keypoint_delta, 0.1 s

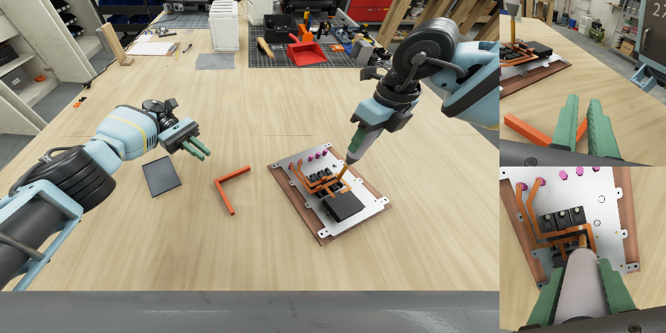R 270 325 321, 0 100 0, 90 0 43, 36. L -131 394 352, 77 18 -61, -62 -1 -79, 12. Base. Head 0 52. Camera 526, 0 79 61, 100 0 0

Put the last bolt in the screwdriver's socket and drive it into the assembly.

R500506499515499507485499493 L500500500500500501500501500 B500500500
